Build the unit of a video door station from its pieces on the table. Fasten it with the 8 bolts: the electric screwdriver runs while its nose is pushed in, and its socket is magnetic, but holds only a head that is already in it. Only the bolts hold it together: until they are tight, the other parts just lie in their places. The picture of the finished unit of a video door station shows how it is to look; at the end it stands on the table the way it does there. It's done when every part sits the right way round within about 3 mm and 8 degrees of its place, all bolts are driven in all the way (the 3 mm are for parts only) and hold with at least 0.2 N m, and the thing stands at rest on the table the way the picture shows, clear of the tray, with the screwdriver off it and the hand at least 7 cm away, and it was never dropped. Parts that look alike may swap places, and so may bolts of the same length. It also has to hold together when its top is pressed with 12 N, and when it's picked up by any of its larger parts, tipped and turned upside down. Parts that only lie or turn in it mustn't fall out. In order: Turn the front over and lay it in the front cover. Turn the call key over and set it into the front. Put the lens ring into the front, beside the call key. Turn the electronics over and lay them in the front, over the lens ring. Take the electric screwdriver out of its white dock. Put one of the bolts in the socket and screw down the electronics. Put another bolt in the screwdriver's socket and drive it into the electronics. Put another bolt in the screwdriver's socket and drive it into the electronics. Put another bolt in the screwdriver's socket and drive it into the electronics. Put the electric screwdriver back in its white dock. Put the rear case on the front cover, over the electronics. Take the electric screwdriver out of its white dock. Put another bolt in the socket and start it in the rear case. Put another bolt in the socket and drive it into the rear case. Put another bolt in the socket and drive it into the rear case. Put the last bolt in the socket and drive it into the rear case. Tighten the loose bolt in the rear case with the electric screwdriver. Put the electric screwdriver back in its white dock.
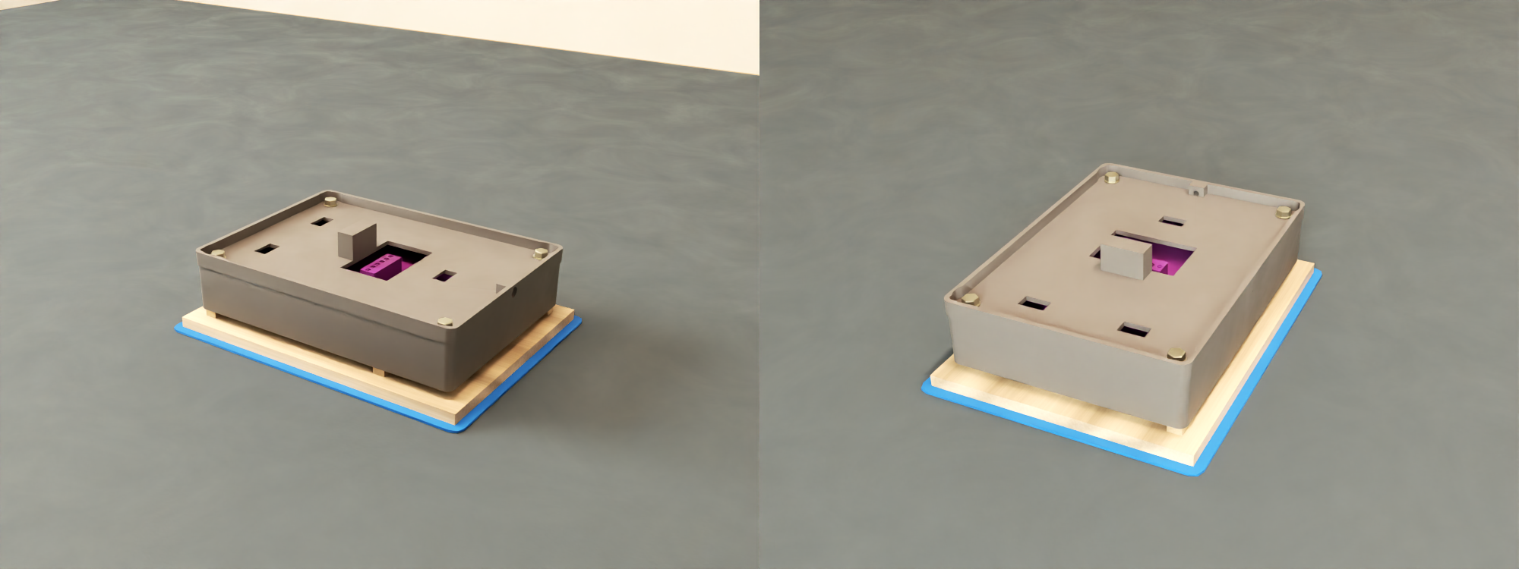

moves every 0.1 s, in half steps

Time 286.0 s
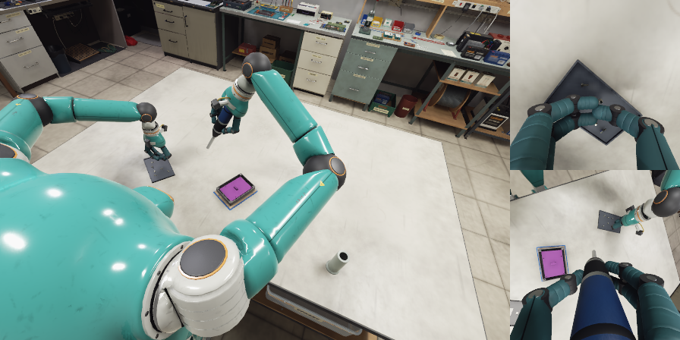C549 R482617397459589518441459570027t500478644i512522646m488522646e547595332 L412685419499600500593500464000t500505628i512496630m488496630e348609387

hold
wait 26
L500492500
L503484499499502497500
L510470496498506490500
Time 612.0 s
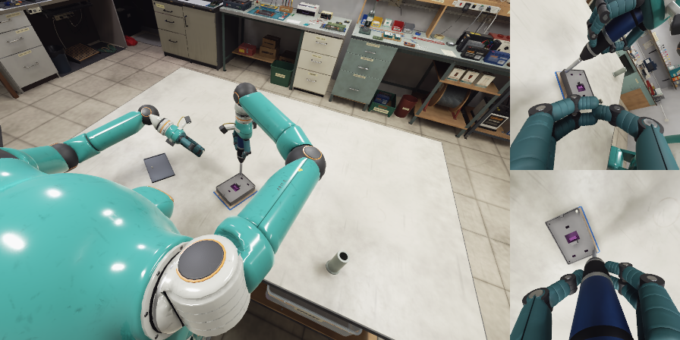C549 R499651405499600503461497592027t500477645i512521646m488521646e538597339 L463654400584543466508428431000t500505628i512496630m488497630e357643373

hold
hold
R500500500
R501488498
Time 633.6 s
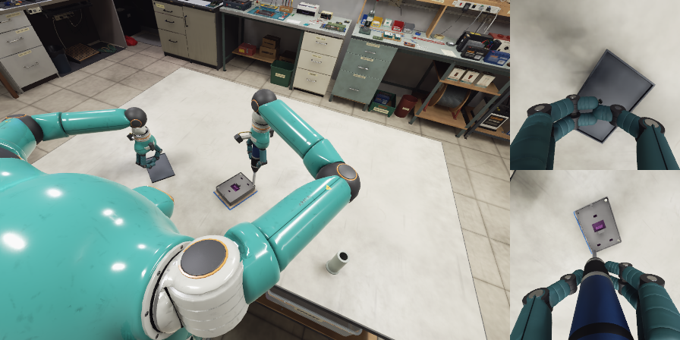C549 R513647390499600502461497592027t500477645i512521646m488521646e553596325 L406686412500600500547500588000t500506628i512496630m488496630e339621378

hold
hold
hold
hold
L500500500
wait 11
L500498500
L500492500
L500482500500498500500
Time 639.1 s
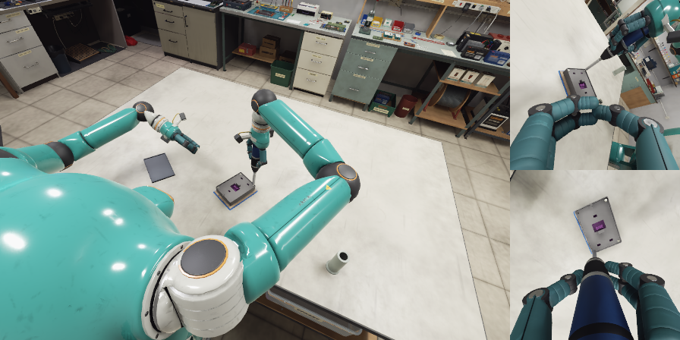C549 R513647390499600502461497592027t500477645i512521646m488521646e553596325 L459653401584543465507429430000t500505629i512496630m488497630e354642373

L525506491
L516504494
L508502497
hold
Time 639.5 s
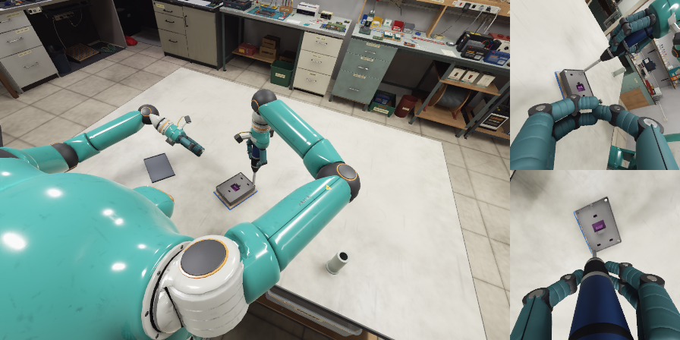C549 R513647390499600502461497592027t500477645i512521646m488521646e553596325 L463654400584542465507428431000t500505629i512496630m488497630e357643374

hold
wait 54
R501500498e503494499
hold
hold
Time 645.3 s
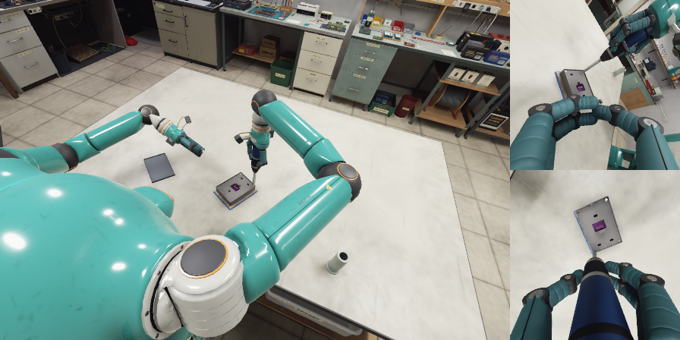C549 R513647389499600502461498592027t500477645i512521646m488521646e553595325 L463654400584542465507428431000t500505629i512496630m488497630e357643374

hold
R498498499
hold
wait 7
R499498502
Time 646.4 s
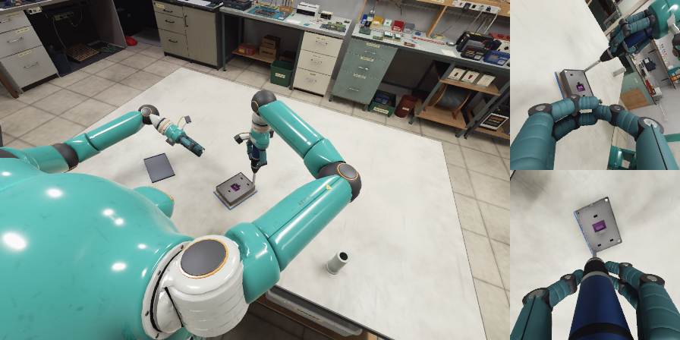C549 R513647389499600502461497592027t500477645i512521646m488521646e553595325 L463654400584542465507428431000t500505629i512496630m488497630e357643374

hold
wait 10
R500500500
R500504500
hold
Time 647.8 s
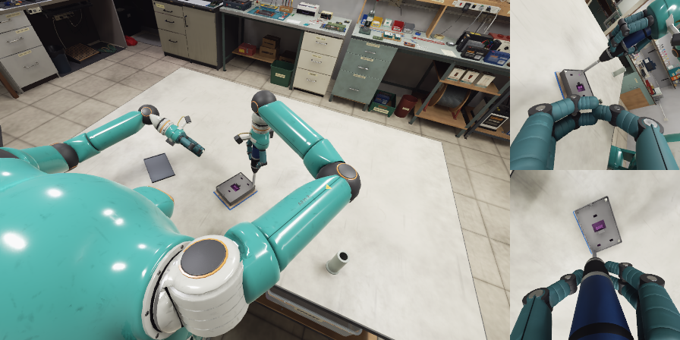C549 R513648390499600502461497592027t500477645i512521646m488521646e553596325 L463654400584542465507428431000t500505629i512496630m488497630e357643374

R500500500
hold
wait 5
R498504499
R498512499
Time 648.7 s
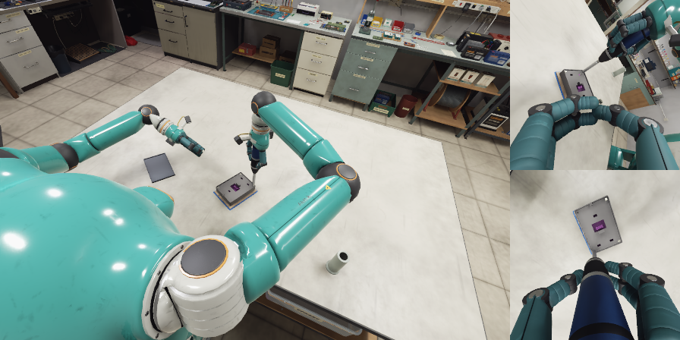C549 R513649390499600502461497592027t500477645i512521646m488521646e553596325 L463654400584542465507428431000t500505629i512496630m488497630e357643374

R500516500
R501516498
R501512498
R501510498500500500500
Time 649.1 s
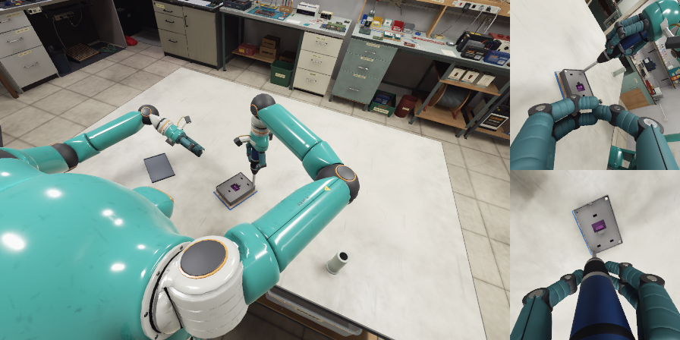C549 R513650390499600503461497592027t500477645i512521646m488521646e553597325 L463654400584542465507428431000t500505629i512496630m488497630e357643374

hold
hold
Re499518497
R502510501
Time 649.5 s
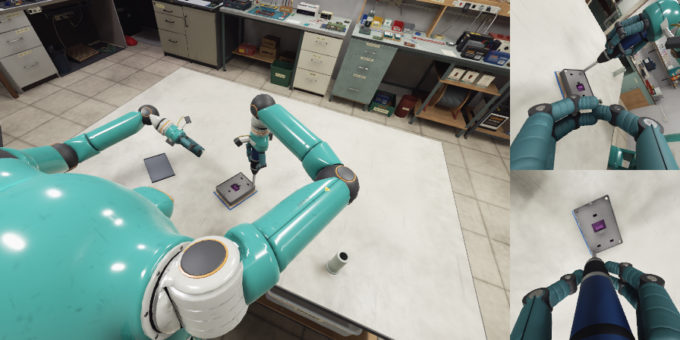C549 R513650390499600503461497592027t500477645i512521646m488521646e553598325 L463654400584542465507428431000t500505629i512496630m488497630e357643374

hold
hold
R501508498
hold
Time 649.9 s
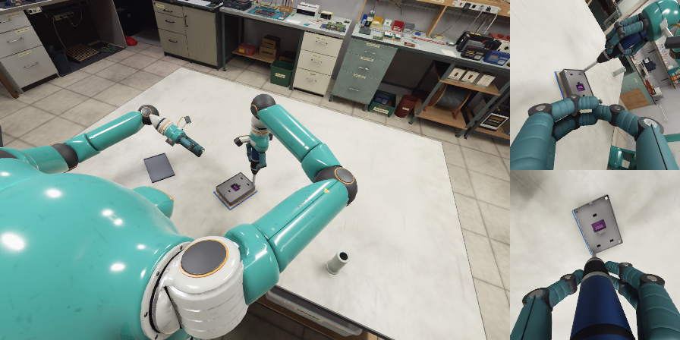C549 R513650390499600503460497592027t500477645i512521646m488521646e553599325 L463654400584542465507428431000t500505629i512496630m488497630e357643373

hold
hold
hold
hold
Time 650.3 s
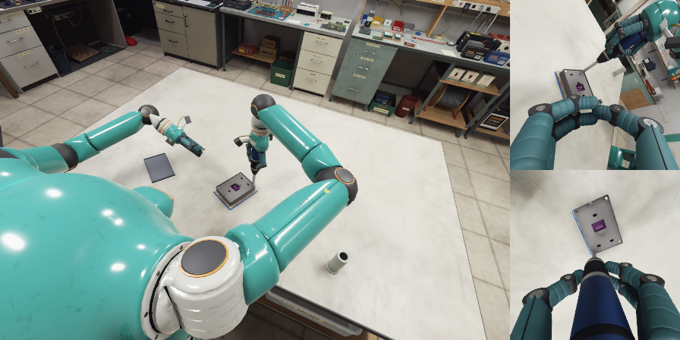C549 R513650390499600503461497592027t500477645i512521646m488521646e553599325 L463654400584542465507428431000t500505629i512496630m488497630e357643374

hold
hold
hold
hold
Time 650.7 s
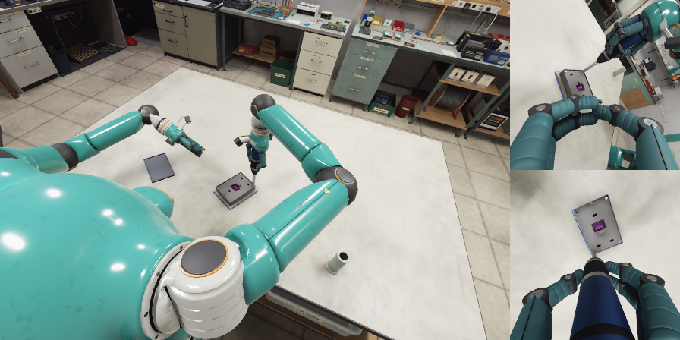C549 R513650390499600503461497592027t500477645i512521646m488521646e553599325 L463654400584542465507428431000t500505629i512496630m488497630e357643374

R500510500
hold
hold
hold
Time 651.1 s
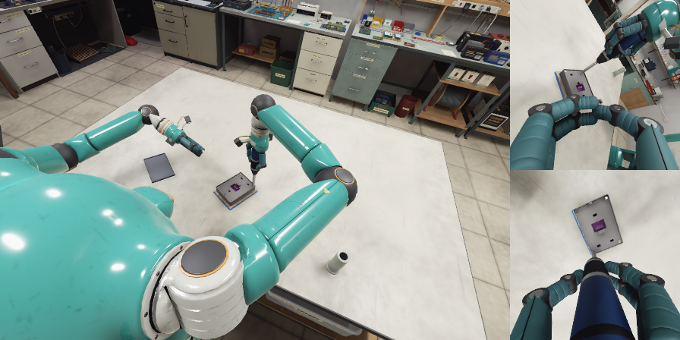C549 R513651390499600503461497592027t500477645i512521646m488521646e553599325 L463654400584542465507428431000t500505629i512496630m488497630e357643374

hold
hold
hold
hold
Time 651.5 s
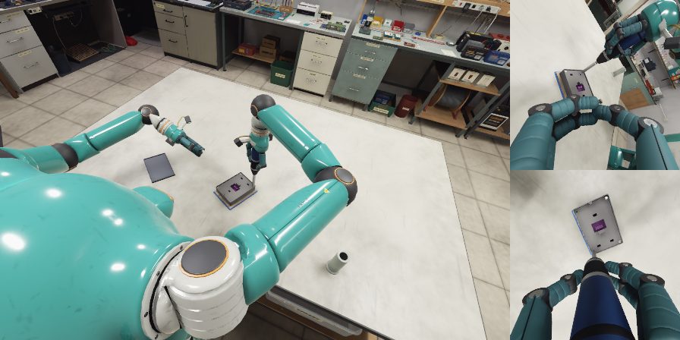C549 R513651390499600503461497592027t500477645i512521646m488521646e553599325 L463654400584542465507428431000t500505629i512496630m488497630e357643374

hold
R501508498
hold
L500500500
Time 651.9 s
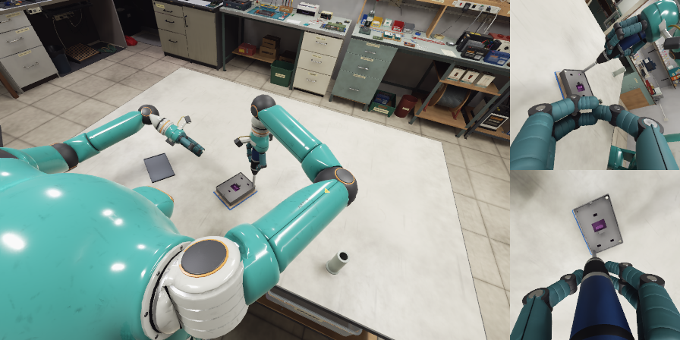C549 R513651390499600503460497592027t500477645i512521645m488522646e553599325 L463654400584542465507428431000t500505629i512496630m488497630e357643374

hold
hold
hold
hold
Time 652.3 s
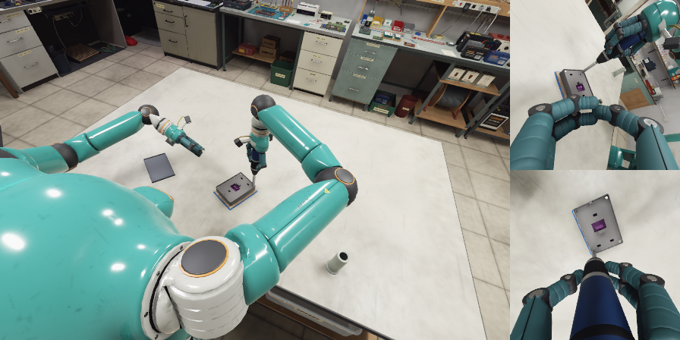C549 R513651390499600503460497592027t500477645i512521645m488522646e553599325 L463654400584542465507428431000t500505629i512496630m488497630e357643374

hold
hold
hold
hold
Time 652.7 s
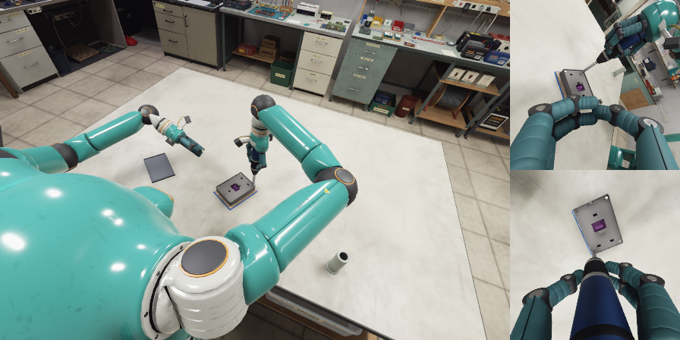C549 R513651390499600503461497592027t500477645i512521645m488522646e553599325 L463654400584542465507428431000t500505629i512496630m488497630e357643374

hold
hold
hold
hold
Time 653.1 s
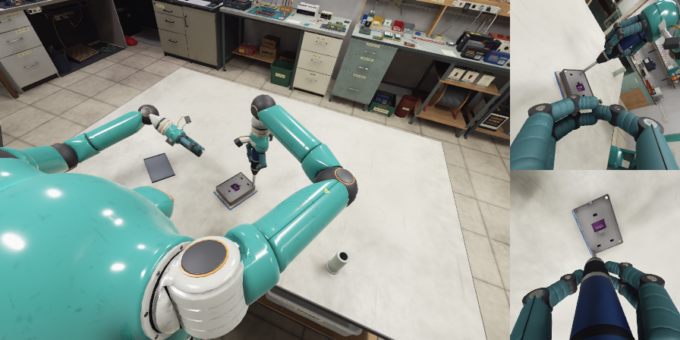C549 R513651390499600503461497592027t500477645i512521645m488522646e553599325 L463654400584542465507428431000t500505629i512496630m488497630e357643374

hold
hold
hold
hold
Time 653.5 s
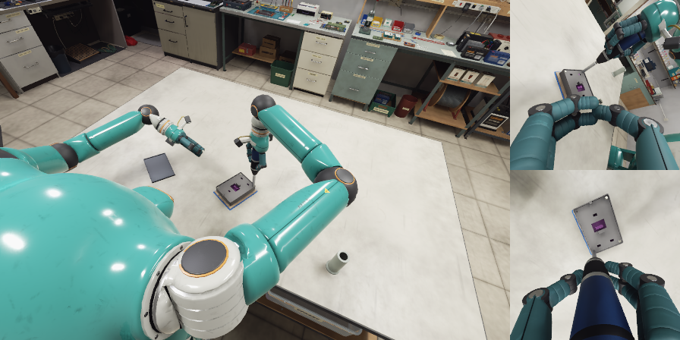C549 R513651390499600503461497592027t500477645i512521645m488522646e553599325 L463654400584542465507428431000t500505629i512496630m488497630e357643374

hold
hold
R498510499
hold
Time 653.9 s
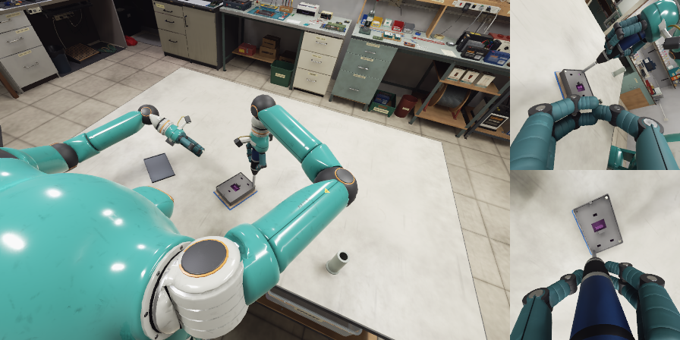C549 R513651390499600503461497592027t500477645i512521645m488522646e553599325 L463654400584542465507428431000t500505629i512496630m488497630e357643374

hold
hold
R500508500
hold
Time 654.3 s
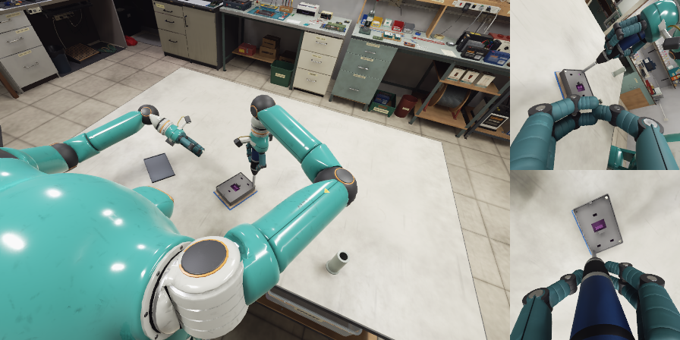C549 R513651390499600503461497592027t500477645i512521645m488521646e553599325 L463654400584542465507428431000t500505629i512496630m488497630e357643374

hold
hold
hold
R499500497
